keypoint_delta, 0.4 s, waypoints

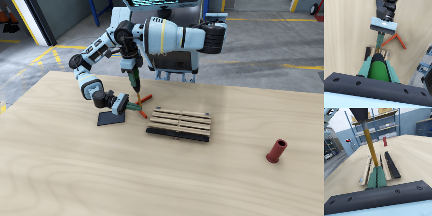R -163 663 674, 96 15 -23, -23 0 -97, 2. L -153 491 673, 0 100 -1, 23 1 97, 37. Base. Camera 767, -5 70 71, 100 7 0

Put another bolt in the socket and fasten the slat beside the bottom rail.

R500500500499499496501499505 L501500500487499465511499535 B500500500
